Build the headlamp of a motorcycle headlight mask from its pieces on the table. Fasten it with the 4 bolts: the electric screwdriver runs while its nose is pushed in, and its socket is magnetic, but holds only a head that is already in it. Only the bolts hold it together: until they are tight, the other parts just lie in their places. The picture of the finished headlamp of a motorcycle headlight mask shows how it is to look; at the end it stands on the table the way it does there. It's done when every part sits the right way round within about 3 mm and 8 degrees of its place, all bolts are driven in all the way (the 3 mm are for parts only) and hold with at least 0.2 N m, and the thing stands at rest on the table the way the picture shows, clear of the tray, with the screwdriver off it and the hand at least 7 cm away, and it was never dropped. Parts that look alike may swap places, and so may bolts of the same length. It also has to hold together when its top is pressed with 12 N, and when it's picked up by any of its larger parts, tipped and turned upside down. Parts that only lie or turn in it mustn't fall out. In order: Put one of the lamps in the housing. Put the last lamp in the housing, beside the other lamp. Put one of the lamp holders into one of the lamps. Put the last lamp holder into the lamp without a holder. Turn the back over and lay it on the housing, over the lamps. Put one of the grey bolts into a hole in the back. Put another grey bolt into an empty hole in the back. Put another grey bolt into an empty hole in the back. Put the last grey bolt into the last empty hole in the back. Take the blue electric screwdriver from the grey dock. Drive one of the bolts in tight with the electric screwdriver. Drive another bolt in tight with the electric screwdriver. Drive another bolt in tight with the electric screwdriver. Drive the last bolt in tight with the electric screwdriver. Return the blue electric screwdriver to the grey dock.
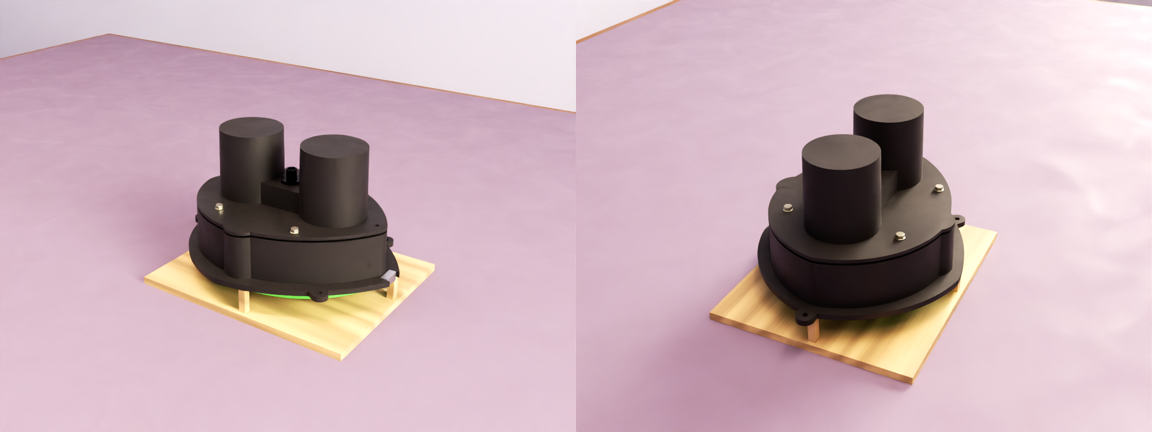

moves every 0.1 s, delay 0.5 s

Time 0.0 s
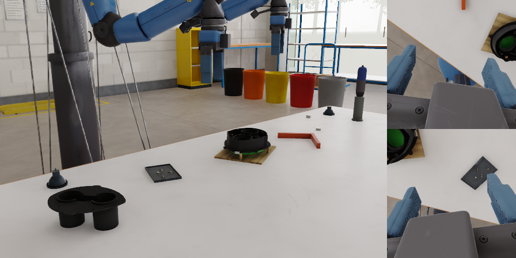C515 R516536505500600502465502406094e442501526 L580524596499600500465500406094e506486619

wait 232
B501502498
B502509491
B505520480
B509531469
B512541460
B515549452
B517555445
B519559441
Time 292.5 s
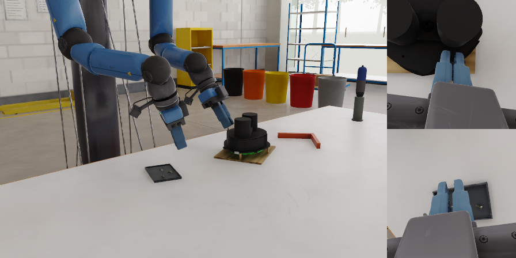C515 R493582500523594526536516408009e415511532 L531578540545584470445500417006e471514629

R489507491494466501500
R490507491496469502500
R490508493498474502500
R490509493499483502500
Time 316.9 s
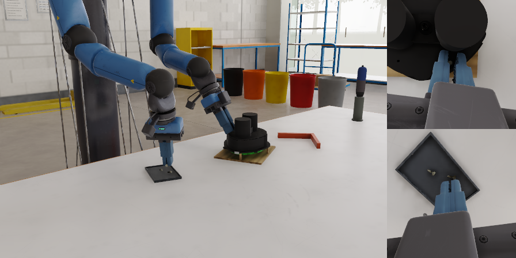C515 R485591495505598518597499477002e419509530 L533582539543586472445500416011e472514625

R509494508511534502500
R509494507512534503500 L499499501
R509494507512533503500 L498495502
R509494507512533503500 L497488503500500500505
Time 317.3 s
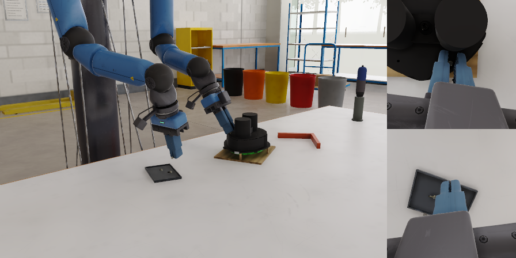C515 R491588499517596522572503431002e417510531 L533582539543586472445500416011e472514625

R507495507513533504500 L494482505
R507495507515532504500 L493480503499507500500
R508494507515532505500 L494484500498517500500
R508494507515531506500 L497488498496524500497
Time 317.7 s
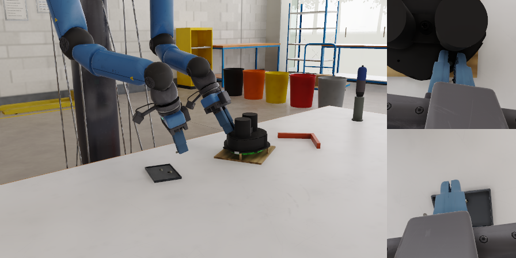C515 R495585502525593526528519406002e416510532 L533582539543586472445500416011e472514626

R507495507516531506500 L498490497496525500500
R507495506517531506500 L497491496496525500500
R508494506517531506500 L496492496496525500500
R508494506517530507500 L497492497496525499500
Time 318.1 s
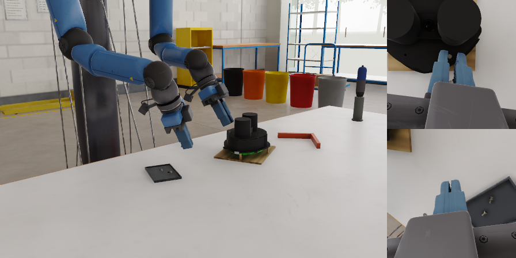C515 R499583505533589530479538410002e415511533 L530575541542586470442500419016e470514629

R508494507518529507500 L497491496496527499500
R508494507519529508500 L496492496496530499500
R508495507520529509500 L497492495495532500500
R509494507520529509500 L497493494495534500500
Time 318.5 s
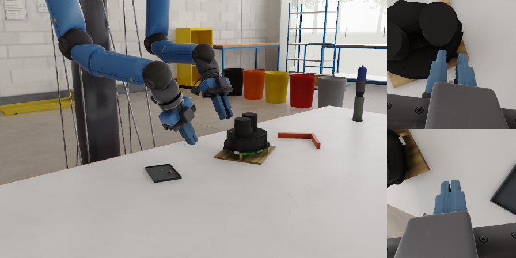C515 R502580508539585534437552442002e415511533 L529570540527583452416496445013e465513632

R510494508520528509500 L498494493495535499500
R510494508520527509500 L498496493495535499500
R510492509521526510500 L499497492495535500500
R511491510521525510500 L499498491496535500500
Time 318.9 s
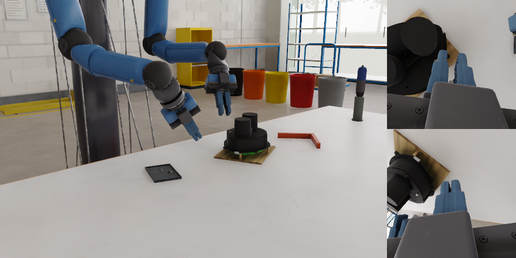C515 R506578511545581537415552491002e415511533 L528567538505580440401494484013e465514627

R511492510520523509500 L498499490496534500500
R510493509516518507500 L495501487497526500500
R508494507511511505500 L490504483498513500500
R505495504506506503500 L488505483
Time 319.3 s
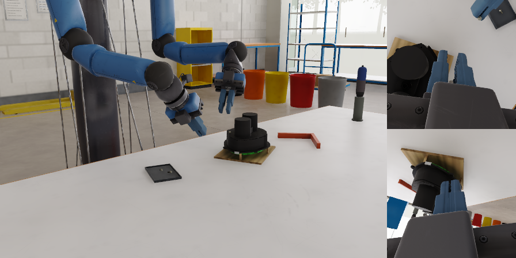C515 R510575515551576541416534541002e415511533 L526564535473575440407496536013e476515616

R501497502503503501500 L489503488
L492502492
L494502495
L497502496
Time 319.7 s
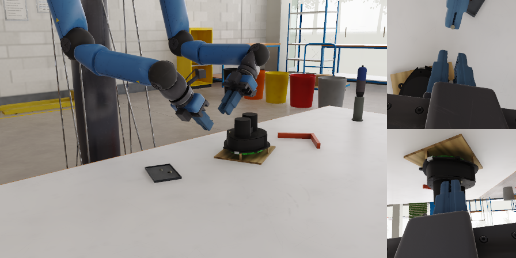C515 R515572519554571544432506573002e416511534 L525564530447572454434499575013e493513605

L499501498
hold
R500500500
hold
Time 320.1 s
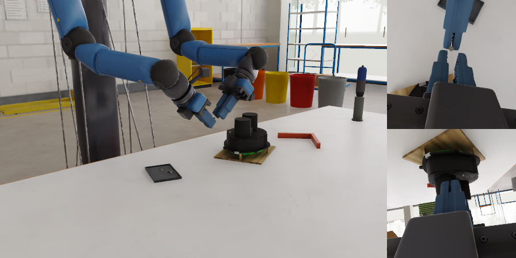C515 R516570520555570546437499578002e417510533 L521566524446571456437500577013e493512602

hold
hold
hold
hold
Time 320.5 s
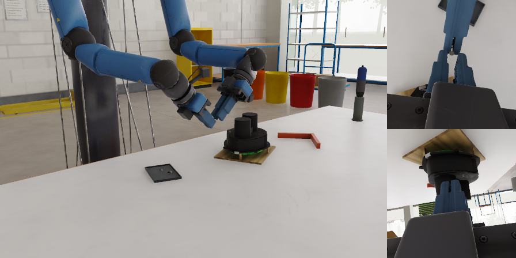C515 R516571520555570546437499577002e417510533 L520567523446571456436500577013e493512602

hold
hold
hold
hold
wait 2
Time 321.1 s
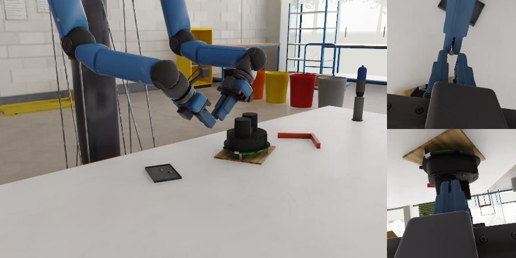C515 R516571520555570546437499577002e417510533 L520566523446571456436500577013e493512602

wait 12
L499500499
L498500498
L498500498
L497500498
L497500498
L497500498500500499500
L497500497
L496500497
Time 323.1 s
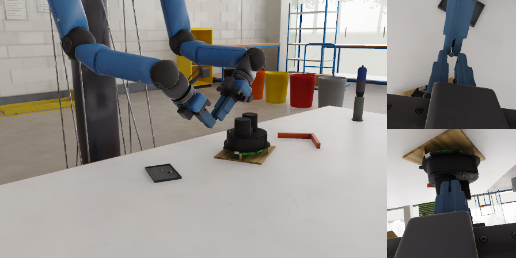C515 R516571520555570546437499577002e417510533 L519567523446571456436500577013e493512602

L497500498
hold
hold
hold
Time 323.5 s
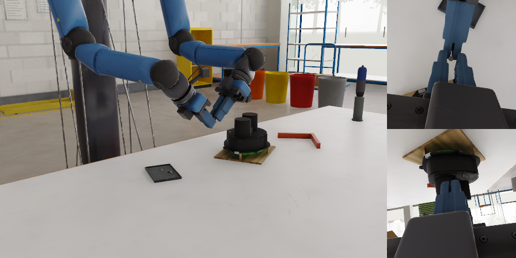C515 R516571520555570546437499577002e417510533 L518567522446572456436500577013e492512602

hold
L499499501500500500487
hold
L500500500
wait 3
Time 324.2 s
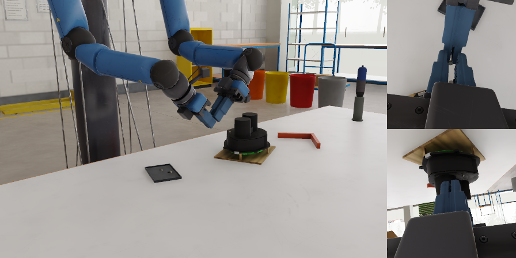C515 R516571520555570546437499577002e417510533 L517567521447572456436500577013e492512602

hold
hold
hold
hold
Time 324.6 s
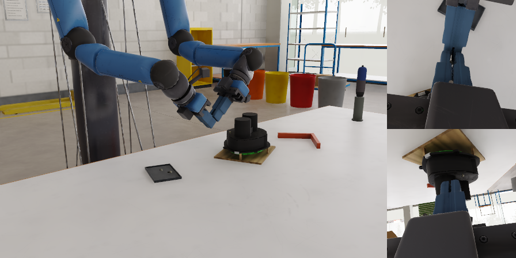C515 R516571520555570546437499577002e417510533 L517567521447572455436500577006e492512602

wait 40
R500499500500500500515
R500499500500500500509
hold
hold
hold
hold
R498499499 L501498501
R495495496 L504494503
R491493494498498499500 L507492508501497500500
R487494491492492496505 L511491515503490501500
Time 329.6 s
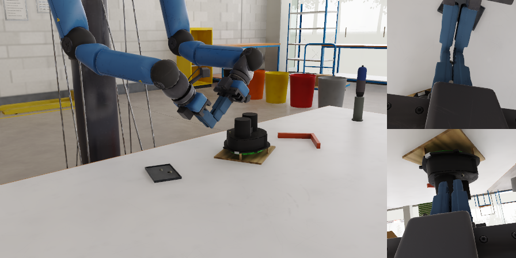C515 R516570520555570546437499577011e417510533 L517567521446572456436500577006e492512602

R484498491487486494500 L513493521505481501500
R485503494482479491500 L513496521507473500500
R488506496479475490500 L512499520508468501500
R490507496479473490505 L511501518509467501500
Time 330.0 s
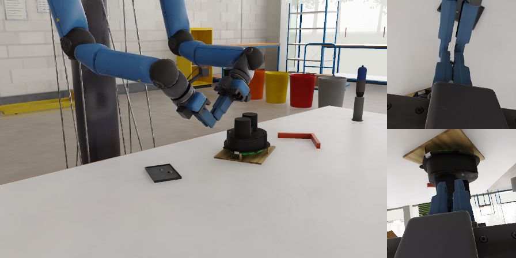C515 R515569519555570546436499577011e417511533 L518566522446572456436500577006e492512602

R492507496480472490497 L510502516509467501500
R492506496480472490500 L510502516508467501500
R492506496480472491500 L510502516508467501500
R492505497481471491507 L509502517509466501500
